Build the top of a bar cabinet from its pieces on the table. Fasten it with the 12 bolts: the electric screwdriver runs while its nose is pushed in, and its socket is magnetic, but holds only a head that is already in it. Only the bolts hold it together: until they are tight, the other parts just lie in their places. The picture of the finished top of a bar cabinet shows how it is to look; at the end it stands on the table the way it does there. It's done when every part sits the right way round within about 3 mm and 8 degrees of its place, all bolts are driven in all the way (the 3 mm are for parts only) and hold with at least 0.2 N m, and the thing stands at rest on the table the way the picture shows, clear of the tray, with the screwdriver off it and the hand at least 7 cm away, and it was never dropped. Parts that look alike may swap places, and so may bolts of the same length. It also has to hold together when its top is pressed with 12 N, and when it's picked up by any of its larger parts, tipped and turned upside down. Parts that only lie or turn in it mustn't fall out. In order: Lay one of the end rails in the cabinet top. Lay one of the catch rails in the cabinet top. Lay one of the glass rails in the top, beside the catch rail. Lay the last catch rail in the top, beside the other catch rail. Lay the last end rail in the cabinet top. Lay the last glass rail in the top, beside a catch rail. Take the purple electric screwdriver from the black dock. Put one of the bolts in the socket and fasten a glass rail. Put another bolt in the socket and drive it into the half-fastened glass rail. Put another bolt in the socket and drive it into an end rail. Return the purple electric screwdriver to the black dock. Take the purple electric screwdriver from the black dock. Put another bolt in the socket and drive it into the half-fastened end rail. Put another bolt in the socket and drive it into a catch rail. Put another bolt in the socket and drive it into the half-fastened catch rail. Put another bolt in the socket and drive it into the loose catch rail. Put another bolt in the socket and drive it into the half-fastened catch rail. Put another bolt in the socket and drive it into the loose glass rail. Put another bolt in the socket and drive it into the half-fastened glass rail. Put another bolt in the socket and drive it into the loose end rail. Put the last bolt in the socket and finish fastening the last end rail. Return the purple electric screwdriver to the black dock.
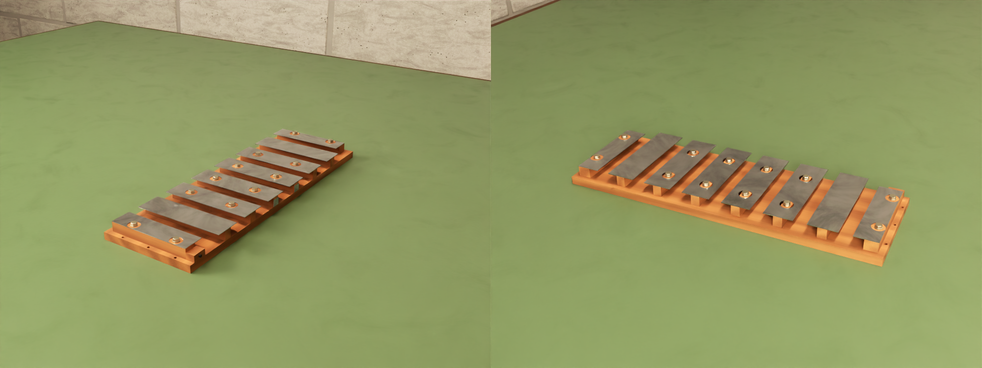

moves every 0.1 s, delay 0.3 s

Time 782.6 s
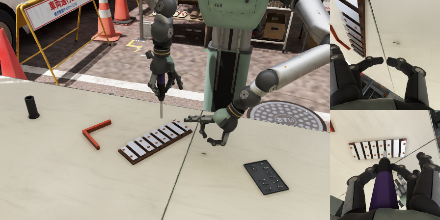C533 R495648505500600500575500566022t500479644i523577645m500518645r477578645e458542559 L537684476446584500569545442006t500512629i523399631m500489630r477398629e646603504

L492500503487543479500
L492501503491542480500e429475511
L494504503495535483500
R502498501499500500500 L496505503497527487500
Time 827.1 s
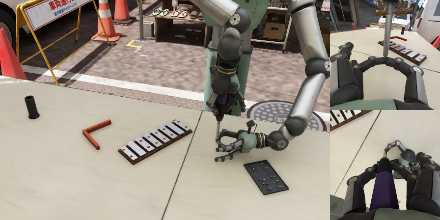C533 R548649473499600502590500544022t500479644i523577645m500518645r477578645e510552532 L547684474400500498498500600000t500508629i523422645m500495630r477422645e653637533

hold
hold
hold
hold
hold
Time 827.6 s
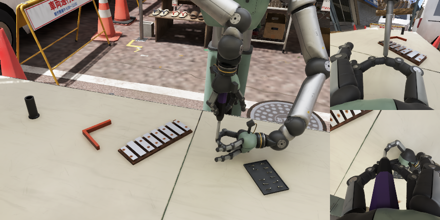C533 R548649473499600502590500544022t500479644i523577645m500518645r477578645e510552532 L547684474400500498498500600000t500508629i523422645m500495630r477422645e653637533

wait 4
R499497502
R499496502500502500500
R499496502500507500500
R499497503500510500500
R499498503500511500500
R499499503500508500500
R499499502500504500500
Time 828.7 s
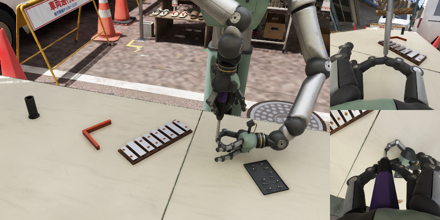C533 R548648473499600502593500536022t500479644i523577645m500518645r477578645e509552532 L547684474400500498498500600000t500508629i523422645m500495630r477422645e653637533

hold
hold
hold
hold
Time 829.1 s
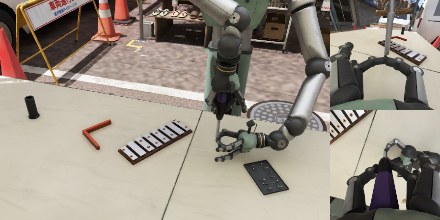C533 R548648474500600503596500528022t500479644i523577645m500518645r477578645e509553532 L547684474400500498498500600000t500508629i523422645m500495630r477422645e653637533

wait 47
R499500502
R499502501
R499503501
R499503502
hold
hold
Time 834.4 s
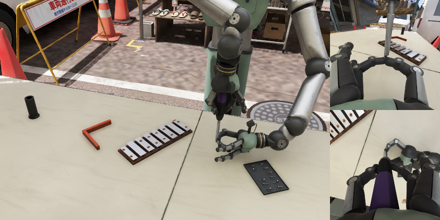C533 R548649473500600503596500528022t500479644i523577645m500518645r477578645e509554531 L547684474400500498498500600000t500508629i523422645m500495630r477422645e653637533

Lm500505498
hold
hold
hold
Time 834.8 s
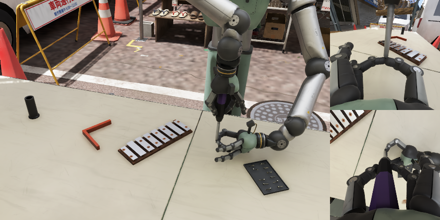C533 R548650474499600502596500528022t500479644i523577645m500518645r477578645e509554531 L547684474400500498498500600000t500508629i523422645m500494631r477422645e653637533

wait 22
R500498502
R500496502
hold
R499497501
hold
hold
hold
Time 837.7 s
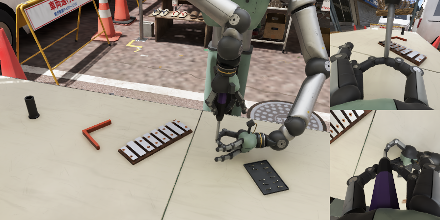C533 R548649474499600503596500528022t500479644i523577645m500518645r477578645e509554531 L547683474400500498498500600000t500508629i523422645m500494631r477422645e653637533

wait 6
R499497502499499500500
R499496502499496500500
R500496502500489500500e506494501
R500497503500481500500
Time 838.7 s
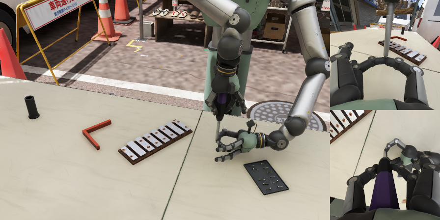C533 R548649473499600502596500528022t500479644i523577645m500518645r477578645e509553531 L547684474400500498498500600000t500508629i523422645m500494631r477422645e653637533

R500498503500480500500
R499498502500484500500
R499499502500490500500
hold
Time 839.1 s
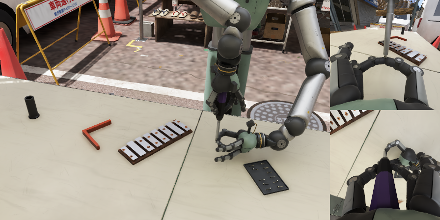C533 R548648474499600502588500547022t500479644i523577645m500518645r477578645e510550532 L547684474400500498498500600000t500508629i523422645m500494631r477422645e653638533

hold
Lm500505497
hold
hold
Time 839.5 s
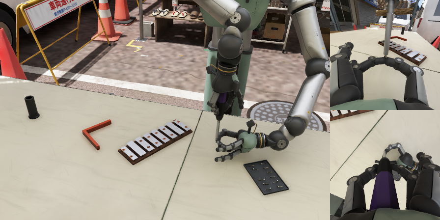C533 R548649474499600502582500558022t500479644i523577645m500518645r477578645e510550532 L547684474400500498498500600000t500508629i523422645m500494631r477422645e653638533

hold
hold
hold
hold
hold
hold
hold
hold
hold
Rm500465480
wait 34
R500499502
R501501502
R501503502
R499502502
R499500501
hold
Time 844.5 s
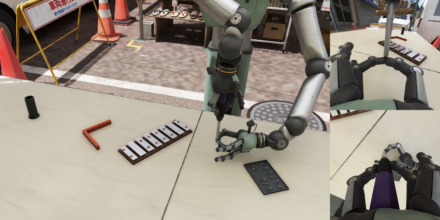C533 R548650474499600502582500558022t500479644i523577645m500518645r477578645e510551532 L547684474400500498498500600000t500508629i523422645m500494631r477422645e653638533

hold
hold
hold
hold
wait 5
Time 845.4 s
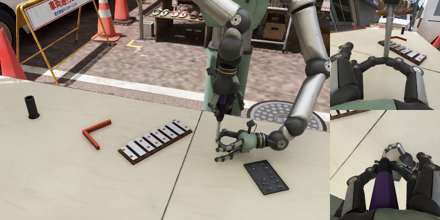C533 R548650474499600502582500558022t500479644i523577645m500518645r477578645e510551532 L547684474400500498498500600000t500508629i523422645m500494631r477422645e653638533

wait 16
R499498502
R499496502
hold
hold
R500498501
hold
hold
R499498502
